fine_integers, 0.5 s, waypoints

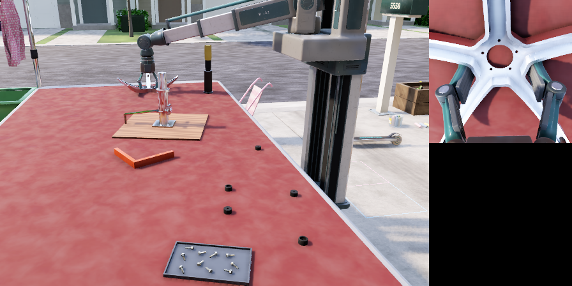R 739 -264 15, 0 -1 -100, -100 3 0, 67. Base. Camera 787 1658 456, -18 -91 -36, -98 20 0
73891,-26441,1492,21918,-22489,91,6660,0,0,0

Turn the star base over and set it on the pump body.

73826,-25498,4741,21923,-22488,84,5550,0,-6,-2
